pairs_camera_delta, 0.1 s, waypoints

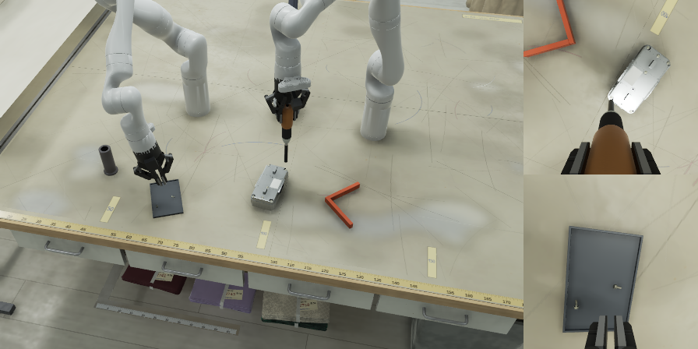R -314 12 1691, 21 69 70, 93 -37 9, 6. L 76 -180 1628, 2 70 71, -96 21 -18, 36. Camera 1328, -1 -69 -72

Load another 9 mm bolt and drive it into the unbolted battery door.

R: position x=+5 y=-1 z=+4 rotation rx=-5.4 ry=-14.3 rz=-17.0 grip=+3 | L: position x=+1 y=+0 z=+0 rotation rx=+0.1 ry=+0.0 rz=+0.2 grip=-35
